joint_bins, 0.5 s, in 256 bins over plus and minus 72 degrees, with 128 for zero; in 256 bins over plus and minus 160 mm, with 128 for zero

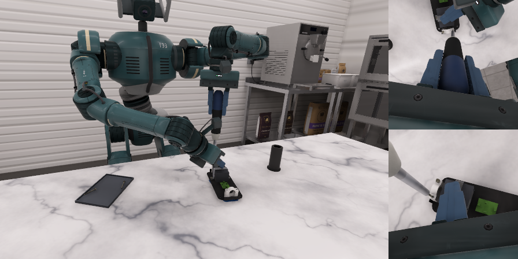R joints 63 2 -72 49 -73 64 -74, 514 130 60, -19 74 -64, 97 25 0, 0. L joints 101 34 -94 96 -81 90 26, 476 128 222, 1 -1 -100, -58 -82 0, 31. Torso joints 355. Base. Camera 1051 -213 373, -86 40 -31, 41 91 4

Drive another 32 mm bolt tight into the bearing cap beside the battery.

128 128 128 128 128 128 128 0 126 128 127 129 126 126 128 1 128 128 128 128
